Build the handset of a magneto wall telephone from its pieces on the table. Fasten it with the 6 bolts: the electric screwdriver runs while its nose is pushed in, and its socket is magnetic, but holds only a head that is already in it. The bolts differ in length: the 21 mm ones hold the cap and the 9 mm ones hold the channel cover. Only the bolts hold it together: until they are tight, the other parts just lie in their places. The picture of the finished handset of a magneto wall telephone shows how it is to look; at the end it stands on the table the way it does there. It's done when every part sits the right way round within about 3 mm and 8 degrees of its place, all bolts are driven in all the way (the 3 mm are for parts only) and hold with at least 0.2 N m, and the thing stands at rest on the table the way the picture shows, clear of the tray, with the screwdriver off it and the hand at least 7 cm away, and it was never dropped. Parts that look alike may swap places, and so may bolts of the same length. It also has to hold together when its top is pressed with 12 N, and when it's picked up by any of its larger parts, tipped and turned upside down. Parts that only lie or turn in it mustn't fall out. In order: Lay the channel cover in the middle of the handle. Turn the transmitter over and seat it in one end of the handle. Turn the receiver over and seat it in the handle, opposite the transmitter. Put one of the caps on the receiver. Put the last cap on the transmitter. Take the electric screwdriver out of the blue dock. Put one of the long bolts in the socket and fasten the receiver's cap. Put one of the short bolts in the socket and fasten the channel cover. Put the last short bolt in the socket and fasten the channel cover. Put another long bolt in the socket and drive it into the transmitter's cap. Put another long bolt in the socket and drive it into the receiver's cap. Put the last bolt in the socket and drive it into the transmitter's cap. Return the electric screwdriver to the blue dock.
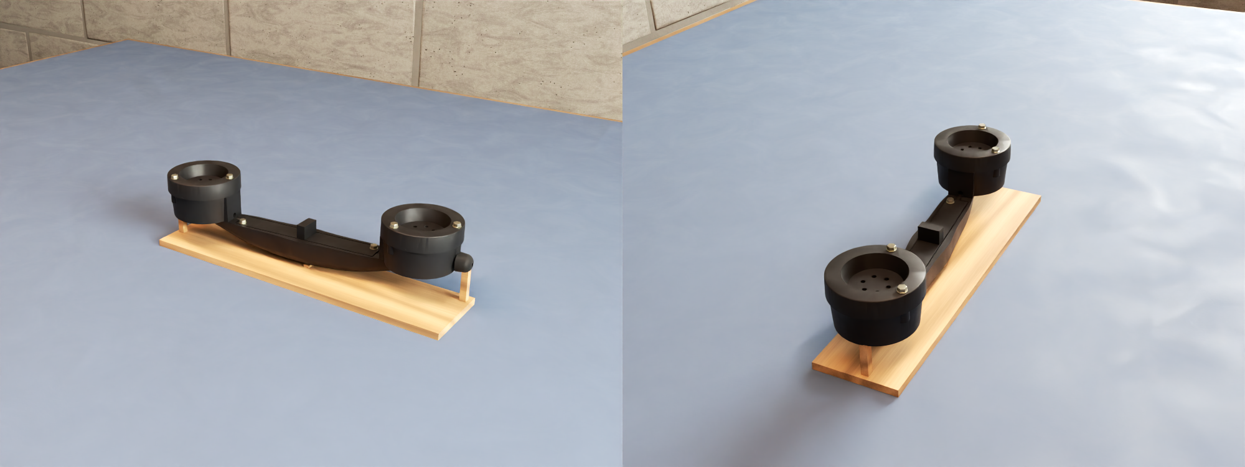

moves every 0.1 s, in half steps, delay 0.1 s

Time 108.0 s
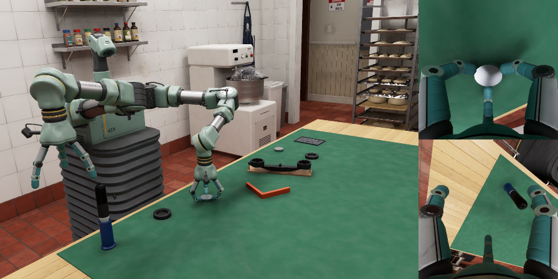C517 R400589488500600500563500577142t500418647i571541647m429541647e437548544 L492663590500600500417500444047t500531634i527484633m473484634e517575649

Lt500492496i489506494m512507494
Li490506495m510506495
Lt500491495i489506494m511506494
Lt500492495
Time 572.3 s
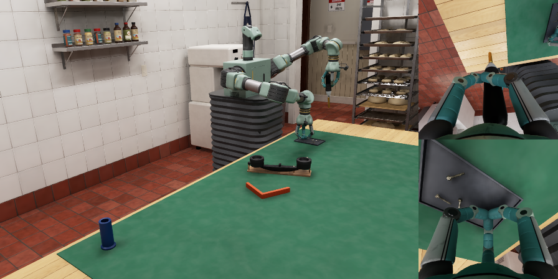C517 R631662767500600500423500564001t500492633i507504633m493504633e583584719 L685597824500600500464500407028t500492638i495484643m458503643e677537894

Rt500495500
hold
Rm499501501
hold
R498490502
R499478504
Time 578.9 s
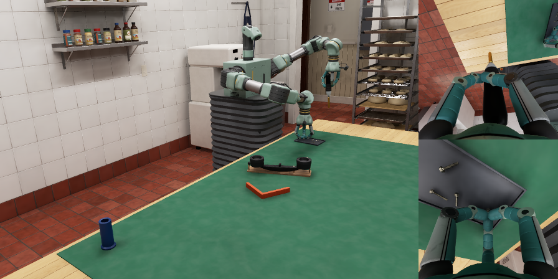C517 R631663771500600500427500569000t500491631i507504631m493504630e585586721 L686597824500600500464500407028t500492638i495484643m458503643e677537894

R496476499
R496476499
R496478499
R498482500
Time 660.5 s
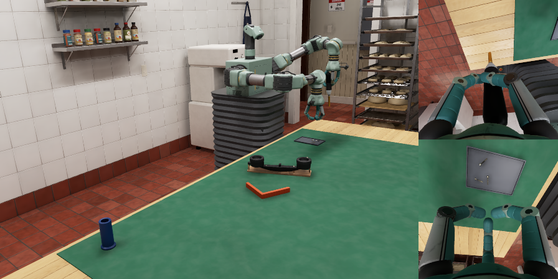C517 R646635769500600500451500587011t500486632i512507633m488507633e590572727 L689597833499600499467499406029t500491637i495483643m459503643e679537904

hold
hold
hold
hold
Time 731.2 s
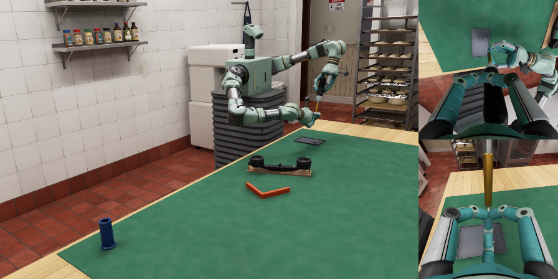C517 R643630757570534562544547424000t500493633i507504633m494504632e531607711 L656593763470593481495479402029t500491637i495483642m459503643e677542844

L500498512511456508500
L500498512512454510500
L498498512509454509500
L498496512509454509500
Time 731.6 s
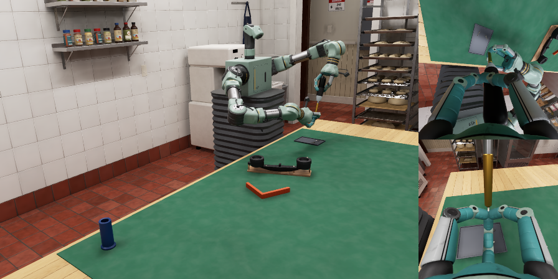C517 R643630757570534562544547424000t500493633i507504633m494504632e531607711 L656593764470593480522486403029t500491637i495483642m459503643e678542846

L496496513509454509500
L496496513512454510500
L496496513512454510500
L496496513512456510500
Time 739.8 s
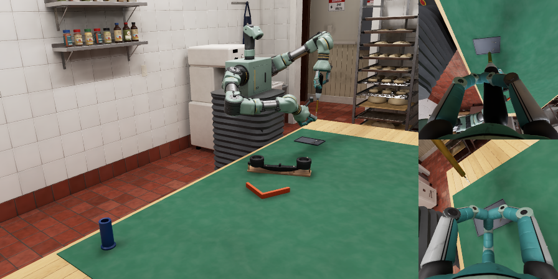C517 R633630746562556555500570428000t500493633i507504633m495503632e526593706 L652590776490599487596506472029t500491637i495483643m459503643e674529852

R444492449516552568500t500497500i502502500m497502500 L485518522509492491500
R443494452513554565500
R444494451511558563500t500498500i502501500m498501500
R447492453509560561500
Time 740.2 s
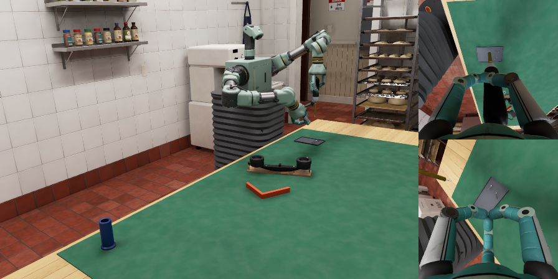C517 R624630737551574545453567443004t500490633i509505633m491505632e523583705 L649595780497600493598501479029t500491637i495483643m459503643e672527851

R447490453507564560500t500499500 L501496504
R445490455502566556500t500499500i501501500m499501500
R445490455500568553500
R445490455497570551500t500499500i501501500m499501500
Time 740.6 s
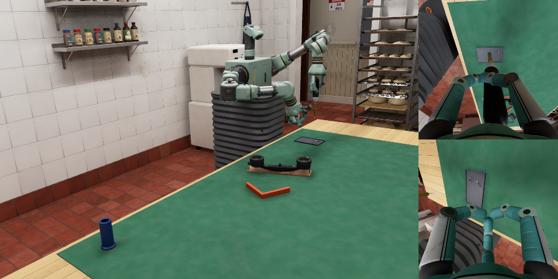C517 R614629728537587533417547470007t500488633i510506633m490506632e522576705 L649595780497600493598501479029t500491637i495483643m459503643e672527851

R445490453495572549500t500499500
R444490451490574546500t500499500i501500500m499500500e510462501
R445490453486574542500t500499500i501500500
R445490453484574541500t500499500m499500500
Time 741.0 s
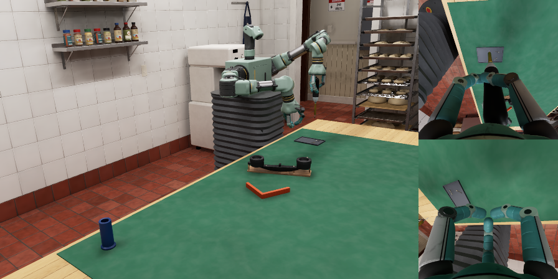C517 R604628720521596519402520507009t500487633i511507633m489507632e521571705 L649595780497600493598501479029t500491637i495483643m459503643e672527851

R447492457483570535500
R454494462482564531500
R468496472485546520500
hold
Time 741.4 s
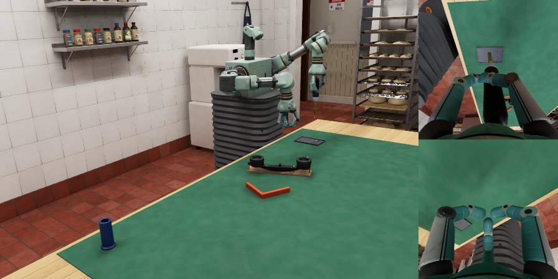C517 R595628711505600504411502546011t500486633i512507633m489507632e522566705 L649595780497600493598501479029t500491637i495483643m459503643e672528851

hold
hold
hold
R501496504500500500500
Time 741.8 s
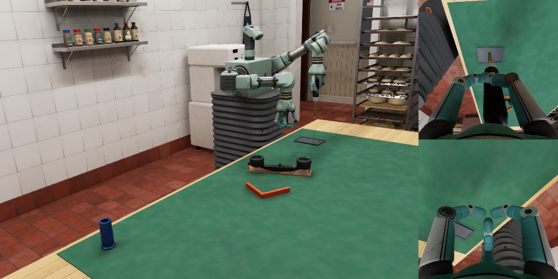C517 R593627709500600500417500555011t500486633i512507633m488507632e522565705 L649595780497600493598501479029t500491637i495483643m459503643e672528851

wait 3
R498496502
B500498500
B500493500
B500485500
B500478500
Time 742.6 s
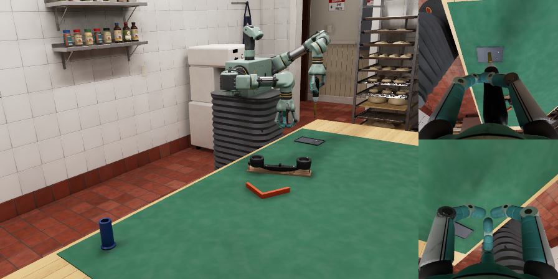C517 R592627709500600500417500555011t500486633i512507633m488507632e522565704 L649595780497600493598501479029t500491637i495483643m459503643e671528850

L493496497 B500471499
B500464499
B500457499
B500452500
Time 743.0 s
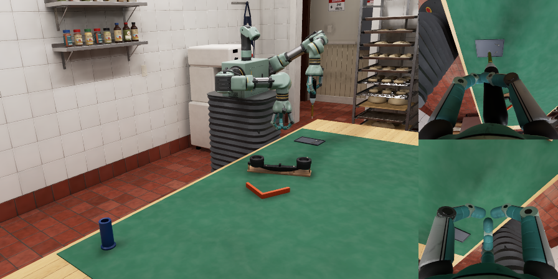C517 R585627700500600500417500556011t500486633i512507633m488507632e515565696 L642595771497600493598501478029t500491637i495483643m459503643e664528841

B500447499
B499442499
B499438499
B500435499
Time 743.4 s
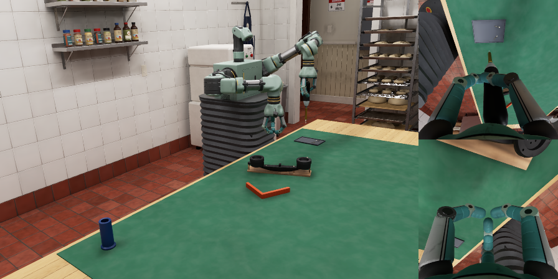C517 R572627684500600500417500556011t500486633i512507633m488507632e501565679 L629595754497600493598501478029t500491637i495483643m459503643e651528825

B500432499
B500429499
B499428499
B500428499
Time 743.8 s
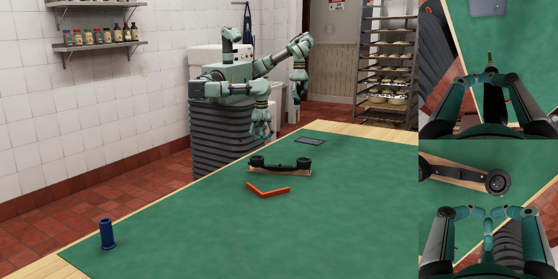C517 R554627662500600500417500556011t500486633i512507633m488507632e484565659 L611595733497600493598501478029t500491637i495483643m459503643e634528804

B500429499
B500429499
B499431499
B499434499
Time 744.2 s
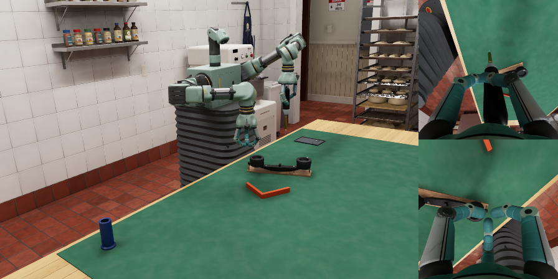C517 R535627640500600500417500556011t500486633i512507633m488507632e465565636 L592595710497600493597501478029t500491637i495483643m459503643e616528781

B500437499
B500441499
B500446499
B500451499
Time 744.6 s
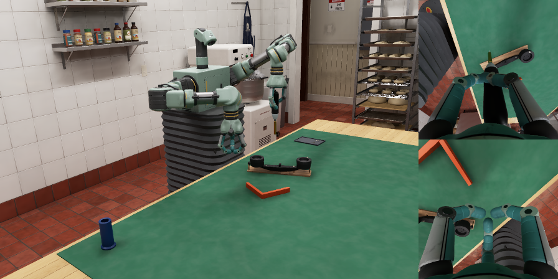C517 R519627620500600500417500556011t500486633i512507633m488507632e448565617 L576595690497600493597501477029t500491637i495483643m459503643e600528761

B500457499
B500463500
B499470500
B500476500
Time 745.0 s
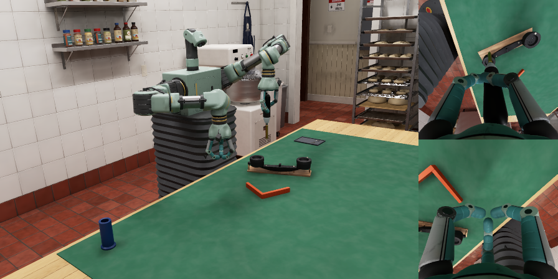C517 R507627606500600500418500557011t500486633i512507633m488507632e437565603 L564595676497600493597501477029t500491637i495483643m459503643e588528747

B500484499
B500491499
hold
hold
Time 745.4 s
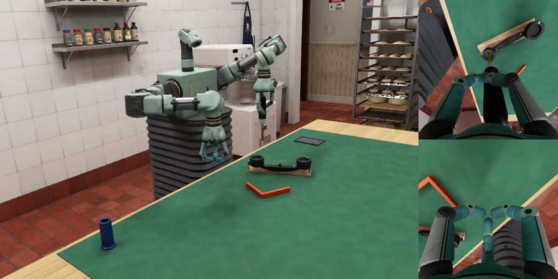C517 R502627600500600500418500557011t500486633i512507633m488507632e432565597 L559595670497600493597501477029t500491637i495483643m459503643e584528742

hold
hold
hold
hold
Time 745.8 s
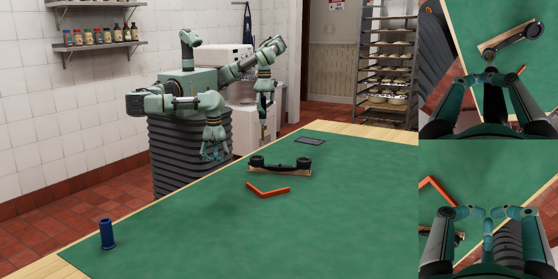C517 R502627601500600500418500557011t500486633i512507633m488507632e432565597 L560595671497600493597501477029t500491637i495483643m459503643e583528741

hold
hold
hold
hold
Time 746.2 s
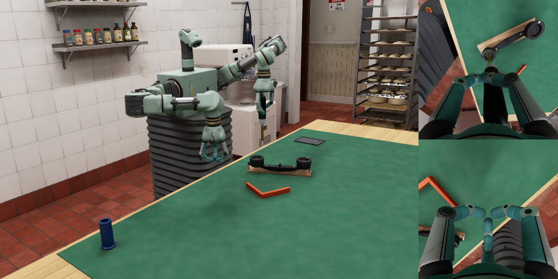C517 R502627600500600500418500557011t500486633i512507633m488507632e431565597 L559595670497600493597501477029t500491637i495483643m459503643e583528741

hold
hold
hold
hold
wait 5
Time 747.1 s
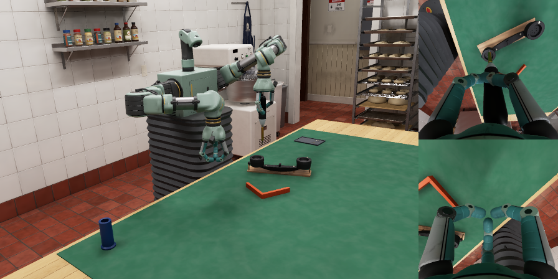C517 R502627601500600500418500557011t500486633i512507633m488507632e431565597 L559595670497600493597501477029t500491637i495483643m459503643e583528741

hold
L498498502
L496508501
L493522495
L491534491
L488538490
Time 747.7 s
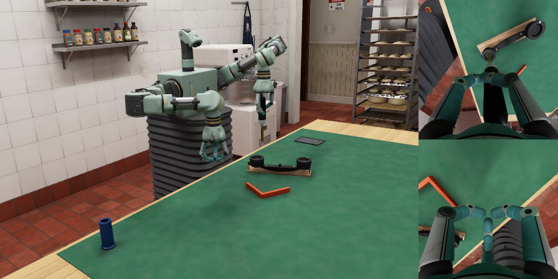C517 R502627601500600500418500557011t500486633i512507633m488507632e431565597 L559597670497600493597501477029t500491637i495483643m459503643e583529740

L489534492
L491526493
hold
hold
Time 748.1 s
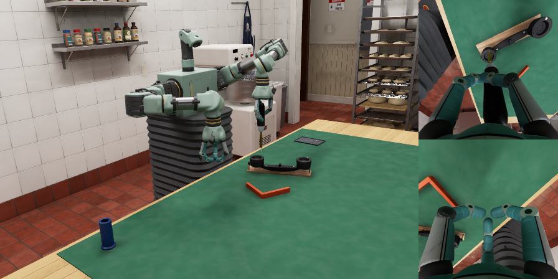C517 R502627600500600500418500557011t500486633i512507633m488507632e431565597 L557603668497600493597501477029t500491637i495483643m459503643e584532737

hold
hold
hold
hold
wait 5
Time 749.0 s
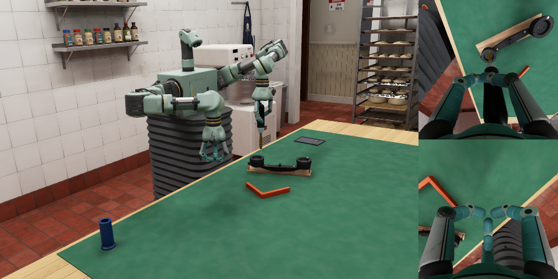C517 R502627601500600500418500557011t500486633i512507633m488507632e431565597 L557604668497600493597501477029t500491637i495483643m459503643e584533736

hold
hold
hold
hold
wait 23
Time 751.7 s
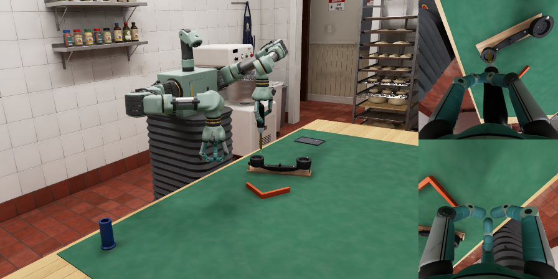C517 R502627601500600500418500557011t500486633i512507633m488507632e431565597 L557604668497600493597501477029t500491637i495483643m459503643e584533736

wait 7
L496502501
L490512499500500498500
L490514497
hold
L496500503500500500500
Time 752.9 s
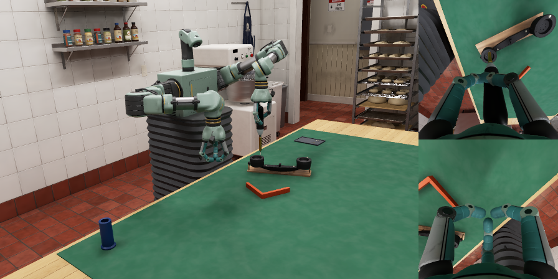C517 R502627601500600500418500557011t500486633i512507633m488507632e431565597 L556606667498600493597500477029t500491637i495483643m459503643e584533735

hold
L499496504
hold
hold
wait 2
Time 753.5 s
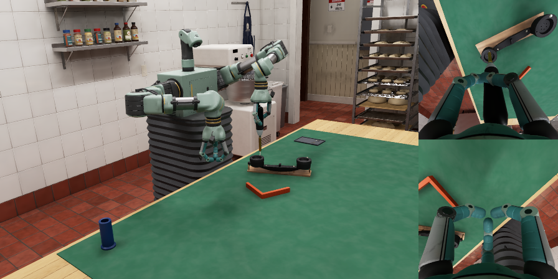C517 R502627601500600500418500557011t500486633i512507633m488507632e431565597 L556607667498600494597500477029t500491637i495483643m459503643e584534734

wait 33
L501496504
L503498506
L503500506
L501502506
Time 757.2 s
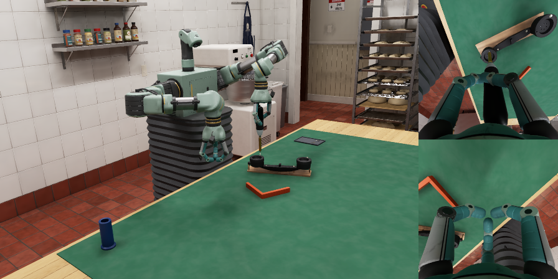C517 R502627600500600500418500557011t500486633i512507633m488507632e431565597 L556607667498600494597500477029t500491637i495483643m459503643e584534735

hold
L499500504
L499500504
L499502504
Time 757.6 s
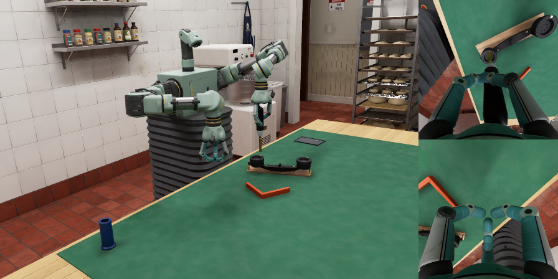C517 R502627601500600500418500557011t500486633i512507633m488507632e431565597 L556607667498600494597500477029t500491637i495483643m459503643e584534735

L501504504
L501506504
L501506506
L499506506
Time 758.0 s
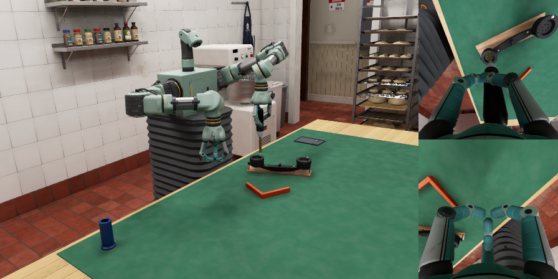C517 R502627600500600500418500557011t500486633i512507633m488507632e431565597 L556609667498600494597500477029t500491637i495483643m459503643e584535735

L501506504
L501506504
L500506502
L500506502
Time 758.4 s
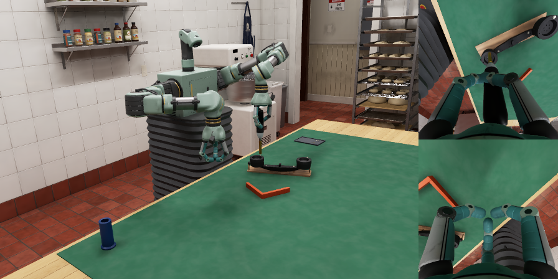C517 R502627601500600500418500557011t500486633i512507633m488507632e431565597 L556611668498600493597500477029t500491637i495483643m459503643e585536735

hold
L499496504
hold
hold
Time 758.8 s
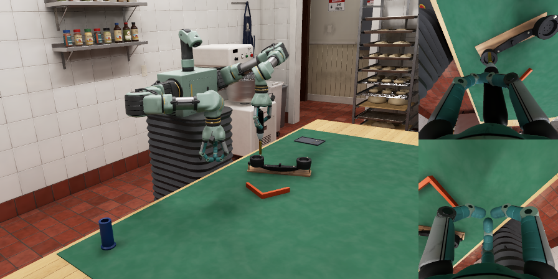C517 R502627601500600500418500557011t500486633i512507633m488507632e431565597 L556611667498600493597500477029t500491637i495483642m459503643e585536734

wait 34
L501500504
L501504504
L501508504
L499508504
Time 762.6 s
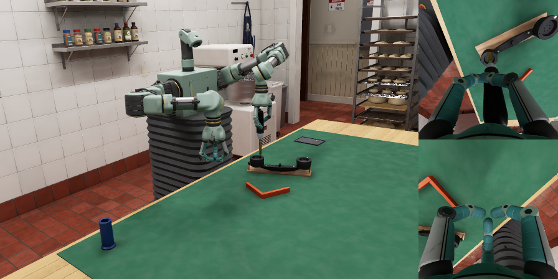C517 R502627601500600500418500557011t500486633i512507633m488507632e431565597 L556611668498600493597500477030t500491637i495483642m459503643e585536735

hold
hold
L501506504
L501506504
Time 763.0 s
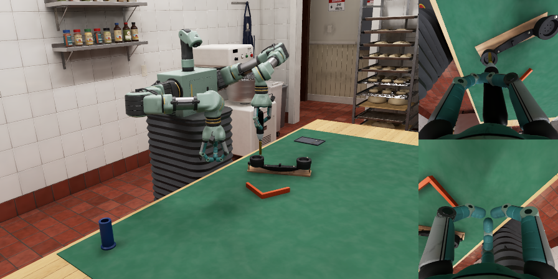C517 R502627601500600500418500557011t500486633i512507633m488507632e432565597 L556612668498600493597500477030t500491637i495483642m459503643e585537735

hold
hold
L501506504
hold
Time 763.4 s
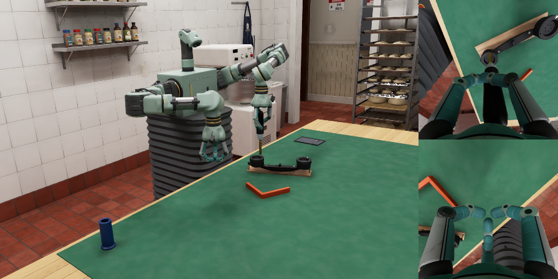C517 R502627601500600500418500557011t500486633i512507633m488507632e432565597 L556612668498600493597500477030t500491637i495483642m459503643e586537735

hold
L499506504
hold
L498508502
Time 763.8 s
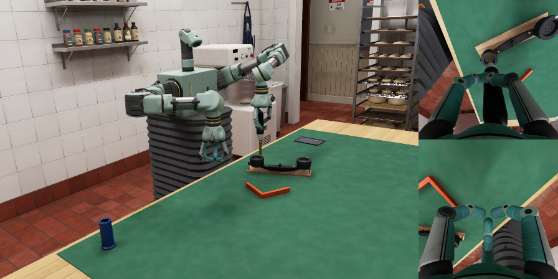C517 R502627601500600500418500557011t500486633i512507633m488507632e432565597 L556612668498600493597501477030t500491637i495483642m459503643e586537735

hold
hold
L501506504
hold
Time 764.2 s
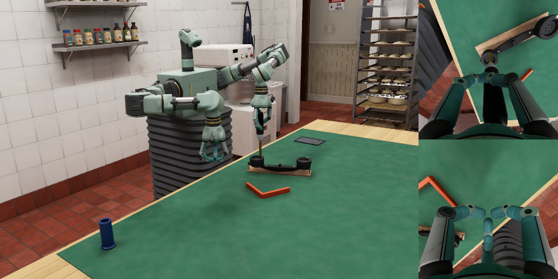C517 R502627601500600500418500557011t500486633i512507633m488507632e432565597 L556613668498600493597500477030t500491637i495483642m459503643e586537734

L501506504
hold
L501508504
hold
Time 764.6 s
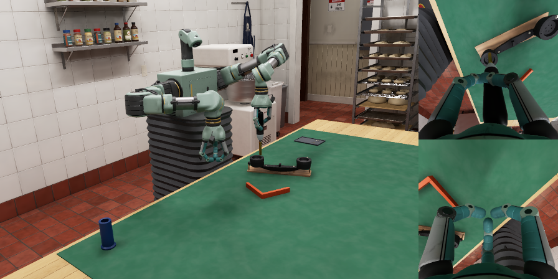C517 R502627601500600500418500557011t500486633i512507633m488507632e432565597 L556613668498600493597500477030t500491637i495483642m459503643e586537734

hold
hold
hold
hold
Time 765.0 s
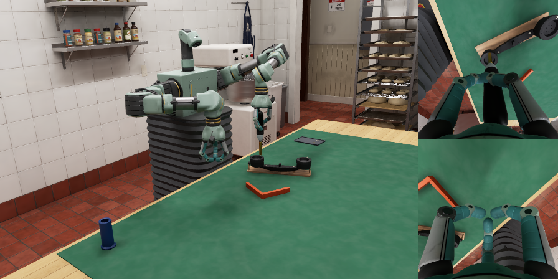C517 R502627601500600500418500557011t500486633i512507633m488507632e432565597 L556613668498600493597500477030t500491637i495483642m459503643e586538734

hold
hold
hold
L501508504
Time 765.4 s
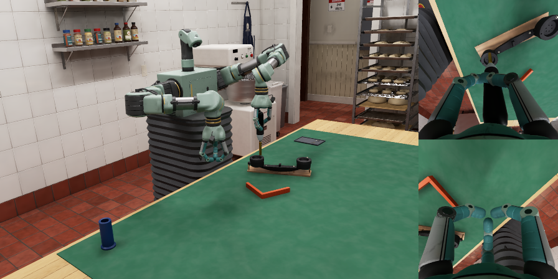C517 R502627601500600500418500557011t500486633i512507633m488507632e432565597 L556613668498600493597501477030t500491637i495483642m459503643e586538734

hold
hold
hold
hold
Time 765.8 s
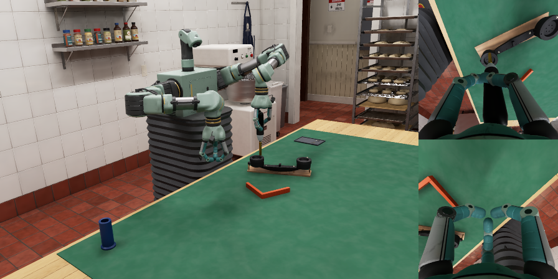C517 R502627601500600500418500557011t500486633i512507633m488507632e432565597 L556613668498600493597501477030t500491637i495483642m459503643e586538734

hold
hold
hold
L499506504
